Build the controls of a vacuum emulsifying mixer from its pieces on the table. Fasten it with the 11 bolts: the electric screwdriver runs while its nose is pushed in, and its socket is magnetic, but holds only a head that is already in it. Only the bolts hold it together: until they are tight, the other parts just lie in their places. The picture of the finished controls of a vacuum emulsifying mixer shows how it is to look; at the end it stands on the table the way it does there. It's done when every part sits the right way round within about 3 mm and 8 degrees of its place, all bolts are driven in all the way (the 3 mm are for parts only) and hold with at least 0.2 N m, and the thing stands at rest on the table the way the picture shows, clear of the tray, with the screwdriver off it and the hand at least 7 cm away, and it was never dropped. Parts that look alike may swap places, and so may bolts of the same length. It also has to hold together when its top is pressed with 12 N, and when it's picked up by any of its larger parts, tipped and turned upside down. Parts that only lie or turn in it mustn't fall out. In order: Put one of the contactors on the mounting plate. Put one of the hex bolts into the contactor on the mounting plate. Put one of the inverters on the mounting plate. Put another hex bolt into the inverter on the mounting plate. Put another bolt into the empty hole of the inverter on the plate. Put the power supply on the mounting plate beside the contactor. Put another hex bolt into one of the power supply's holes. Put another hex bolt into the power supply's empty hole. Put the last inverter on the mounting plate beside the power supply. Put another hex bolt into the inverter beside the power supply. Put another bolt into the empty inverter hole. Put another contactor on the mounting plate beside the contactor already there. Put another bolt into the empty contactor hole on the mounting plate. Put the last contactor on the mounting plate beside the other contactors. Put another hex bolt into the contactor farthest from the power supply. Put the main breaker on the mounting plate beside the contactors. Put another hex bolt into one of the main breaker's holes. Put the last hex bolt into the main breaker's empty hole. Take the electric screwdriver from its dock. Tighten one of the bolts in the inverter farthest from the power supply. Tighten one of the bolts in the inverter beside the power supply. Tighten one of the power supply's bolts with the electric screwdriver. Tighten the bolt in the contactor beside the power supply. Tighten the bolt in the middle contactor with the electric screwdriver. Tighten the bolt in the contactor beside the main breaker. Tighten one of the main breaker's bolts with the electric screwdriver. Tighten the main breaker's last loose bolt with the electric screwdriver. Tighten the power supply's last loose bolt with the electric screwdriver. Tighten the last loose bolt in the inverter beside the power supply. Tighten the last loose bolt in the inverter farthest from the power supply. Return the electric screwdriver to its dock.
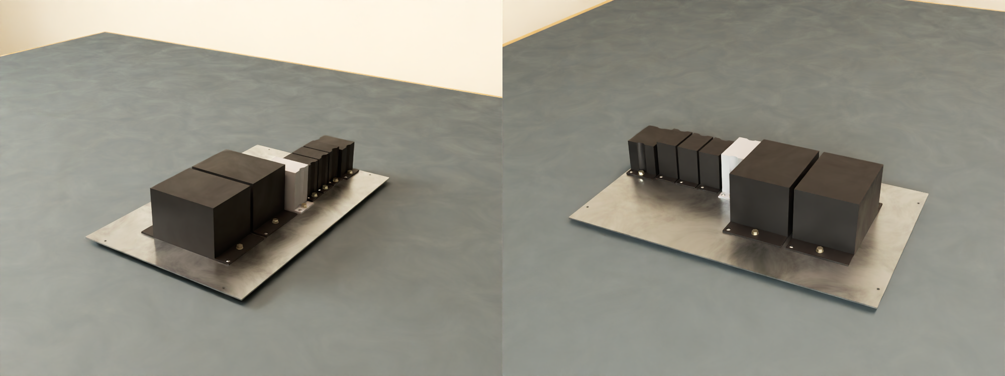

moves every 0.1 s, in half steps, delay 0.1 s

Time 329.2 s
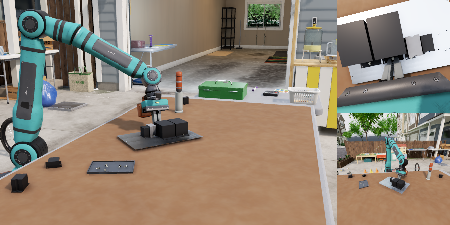C514 R487616623513593466413494450006

hold
hold
hold
hold
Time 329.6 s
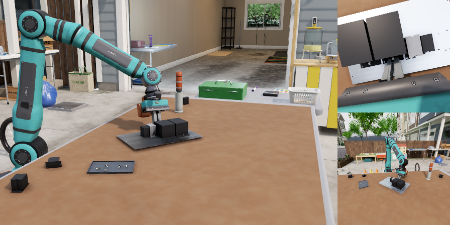C514 R487616623513593466413494450006

R499500498
R500496500
R500494500
hold
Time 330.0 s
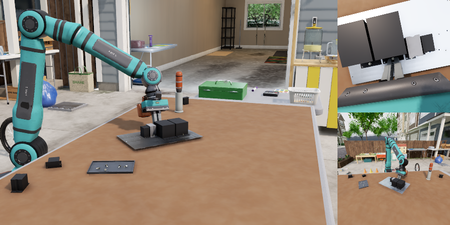C514 R487615623513593466413494450006

R497498499
R497502499
R497504499
hold
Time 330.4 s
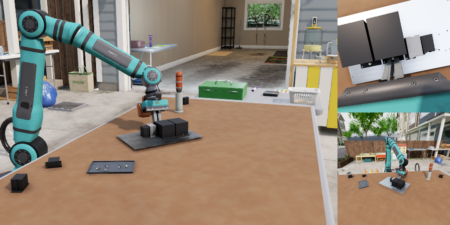C514 R487616623513593465413494450006

R500502500
hold
hold
hold
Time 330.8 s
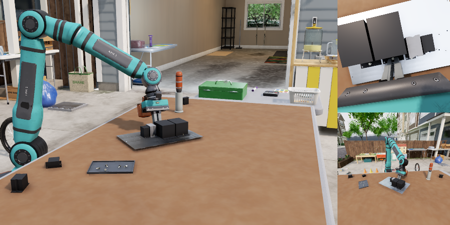C514 R487616623513593465413494450006

hold
hold
hold
hold
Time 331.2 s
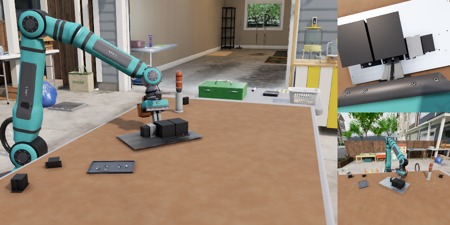C514 R487616623513593465413494450006

hold
hold
hold
hold
hold
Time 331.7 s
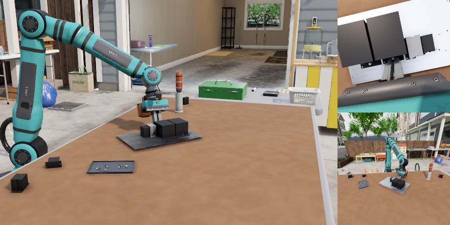C514 R487616623513593465413494450006

hold
hold
hold
hold
R498500501
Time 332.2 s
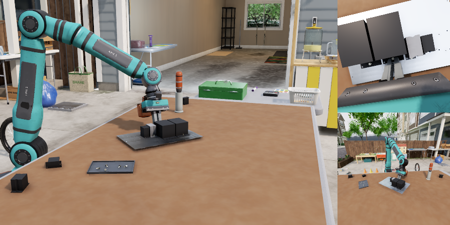C514 R487616623513593465413494450006

R498494501
hold
R498494501
R498498501
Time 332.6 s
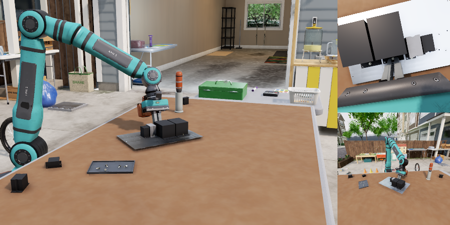C514 R487615623513593466413494450006

R498502501
hold
R498502501
R498502501
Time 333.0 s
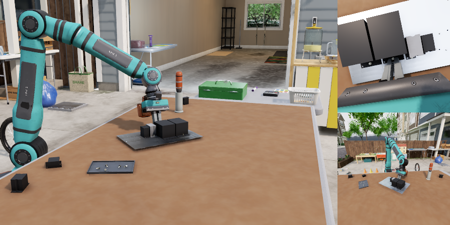C514 R487616623513593465413494450006

hold
hold
hold
hold
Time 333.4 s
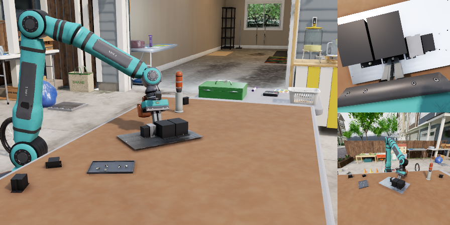C514 R487616623513593465413494450006

hold
hold
hold
hold
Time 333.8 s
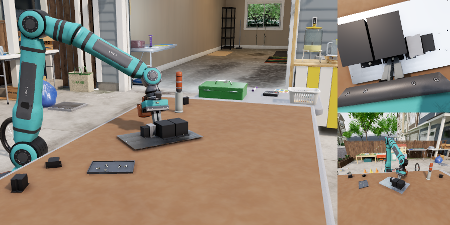C514 R487616623513593465413494450006

hold
hold
hold
hold
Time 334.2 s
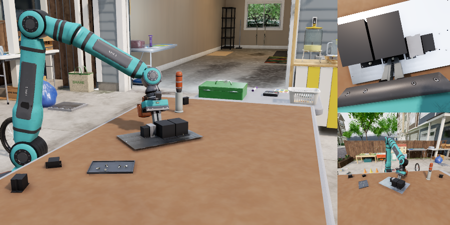C514 R487616623513593465413494450006

hold
hold
hold
hold
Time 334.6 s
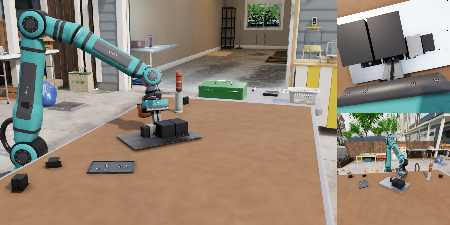C514 R487616623513593465413494450006

R498500501
R496496500
R496494500
hold
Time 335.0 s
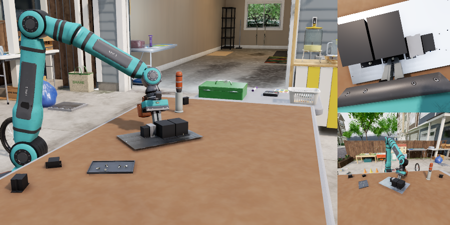C514 R487615623513593466413494450006

hold
R500500500
R498504501
hold
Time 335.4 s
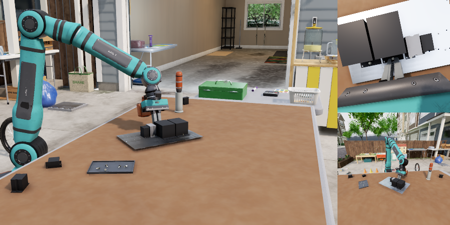C514 R487615623513593466413494450006

hold
hold
hold
R497502499
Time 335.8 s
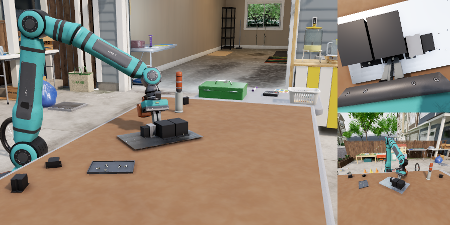C514 R487616623514593465413494450006

hold
hold
hold
hold
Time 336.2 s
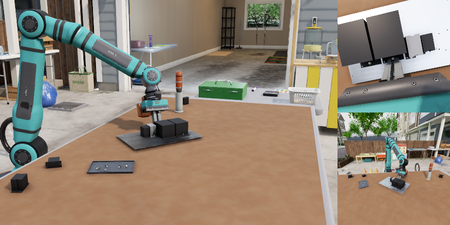C514 R487616623514593465413494450006

hold
hold
hold
hold
hold
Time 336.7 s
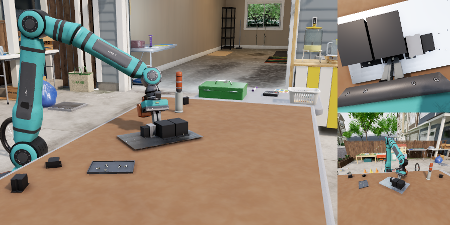C514 R487616623514593465413494450006

hold
hold
hold
hold
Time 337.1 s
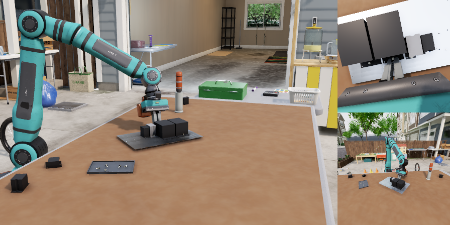C514 R487616623514593465413494450006

hold
R498500501
R500494500
R502492499
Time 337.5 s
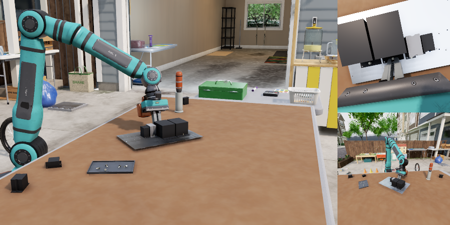C514 R487615623513593466413494450006

hold
R500498500
R498502501
R498504501
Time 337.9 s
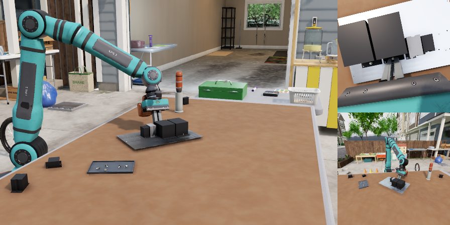C514 R487615623513593466413494450006

R497504499
R497504499
hold
hold
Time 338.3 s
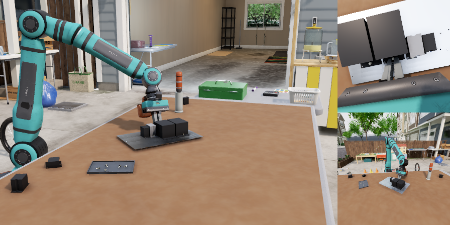C514 R487616623513593466413494450006

hold
hold
hold
hold
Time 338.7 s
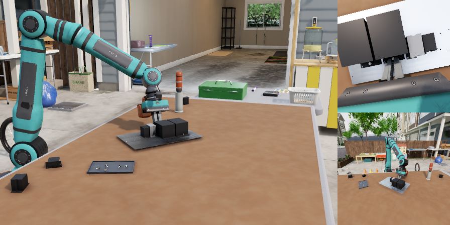C514 R487616623513593466413494450006

hold
hold
hold
hold
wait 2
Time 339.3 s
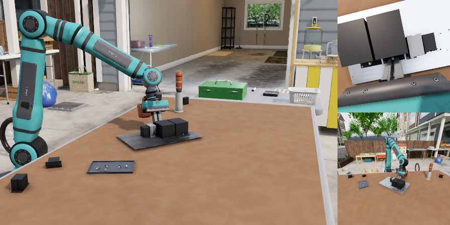C514 R487616623513593466413494450006

hold
R497498499500500500514
R497498499500500500504
hold
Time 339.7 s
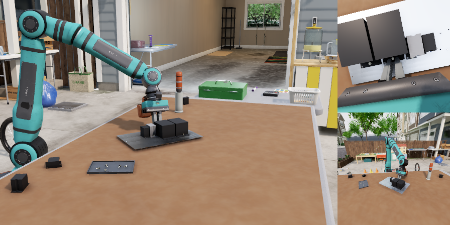C514 R487616623513593466413494450018

hold
hold
hold
hold
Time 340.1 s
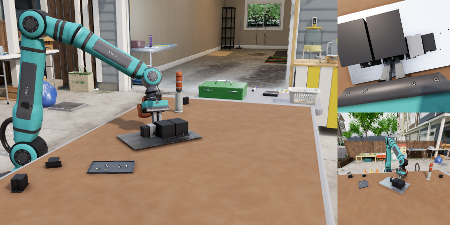C514 R487616623513593466413494450009

hold
hold
hold
hold
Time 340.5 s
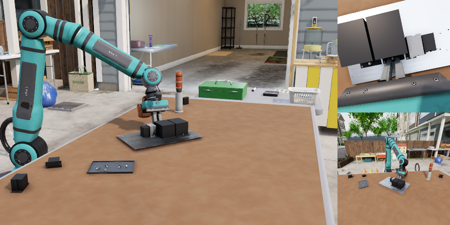C514 R487616623513593466413494450009

hold
hold
hold
hold
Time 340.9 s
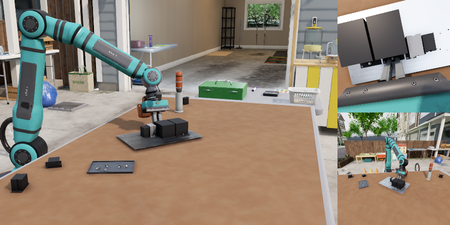C514 R487616623513593466413494450009

hold
hold
hold
hold
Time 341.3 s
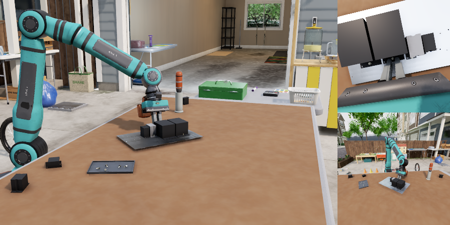C514 R487616623513593466413494450009

hold
hold
hold
hold
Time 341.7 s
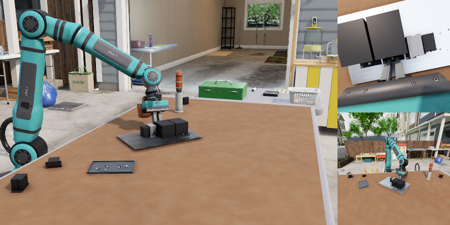C514 R487616623513593466413494450009

hold
hold
hold
hold
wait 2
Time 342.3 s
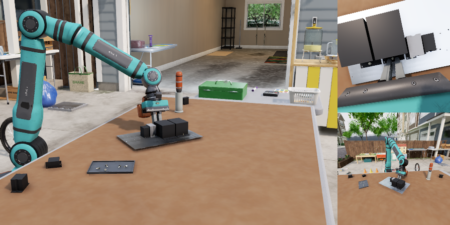C514 R487616623513593466413494450009

hold
hold
hold
hold
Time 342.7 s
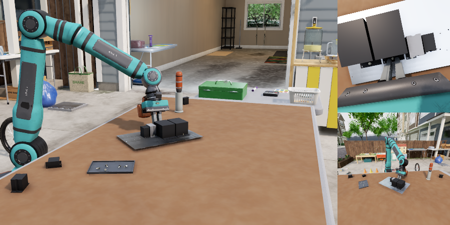C514 R487616623513593466413494450009

hold
hold
hold
hold
hold
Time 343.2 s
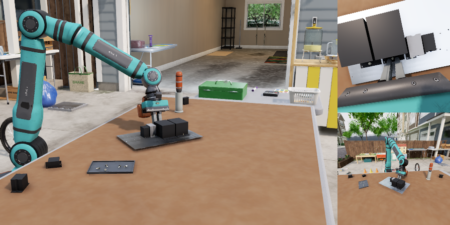C514 R487616623513593466413494450009

hold
hold
hold
hold
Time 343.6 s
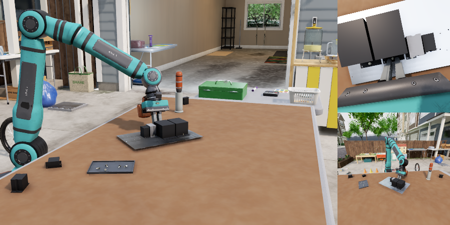C514 R487616623513593466413494450009

hold
R498498501
R498484505
R494468511500502500500
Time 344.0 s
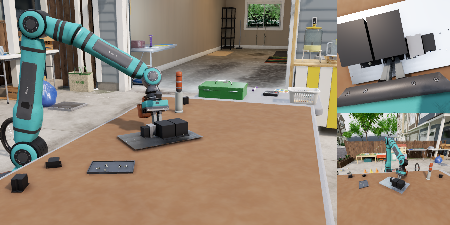C514 R487616623513593466413494450010

R485450515500506500500
R474442516503514501500
R465444509504524500500
R457454501505532502504
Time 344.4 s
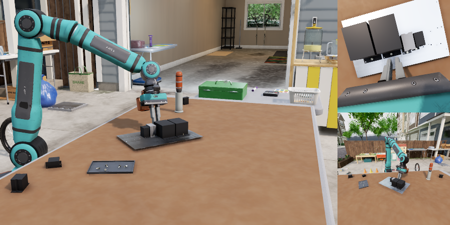C514 R483606626509594466409494459010

R455468496505540502500
R455478491507542501500
R458486490507544501500
R459490487509544500500
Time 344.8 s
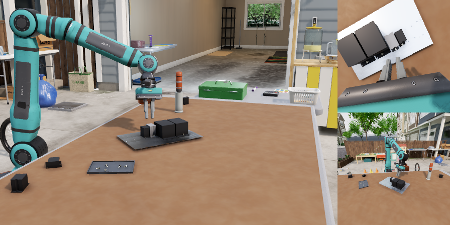C514 R475602624500595469401495484014

R462492488509544500500
R462494488508544499500
R464496487508544499500
R464498487507544497500
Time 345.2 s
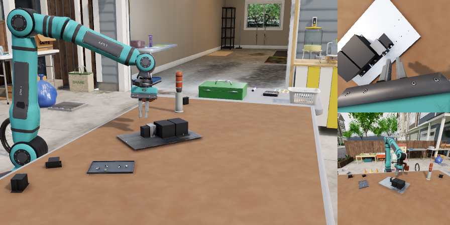C514 R469601622494596474400496509014

R466498487507544497500
R466498487507544497500
R468498486507544495500
R469498483507544495500
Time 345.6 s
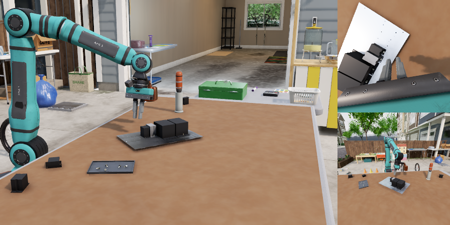C514 R463602620490598482408497539014

R469498483507544495500
R470498481507544495500
R471500480506544493500
R473500477505544491500
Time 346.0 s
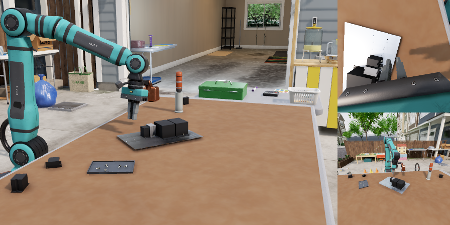C514 R458602616489599489420498560014

R474498476505544491500
R477496477505542491500
R480496474505542491500
R480498474504542489500
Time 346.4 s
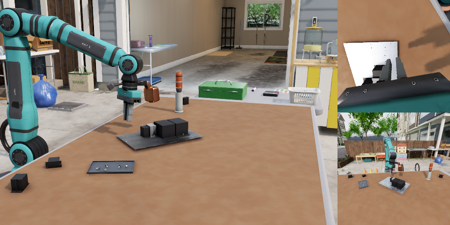C514 R454602612492600495440499580014

R481498471504544489500
R483498470502544490500
R486496469502544490500
R488498468501542488500
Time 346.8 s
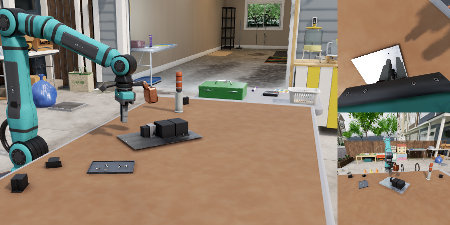C514 R451602606497600499464500593014

R491498469500542489500
R492498466500542489500
R495498467500544489500
R494498466500544489500
